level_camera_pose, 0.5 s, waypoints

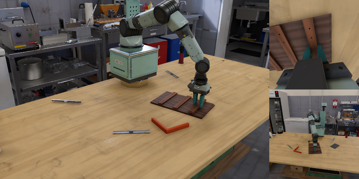R 347 618 1233, 0 100 0, 81 0 -59, 25. Camera 647, 0 40 92, 100 0 0
R587654558500600500581500441025

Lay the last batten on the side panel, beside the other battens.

R587655558499600501581501441000
